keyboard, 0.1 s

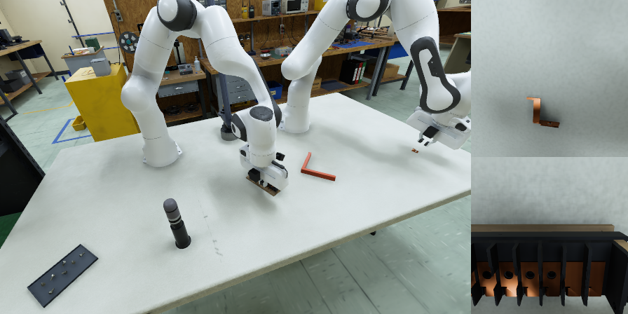R 63 553 595, 2 100 3, 66 0 -75, 0. L 756 540 778, -16 98 14, 51 20 -84, 14. Camera 1360, -4 59 81, 100 7 0

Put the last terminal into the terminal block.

L> s2 e6 j2
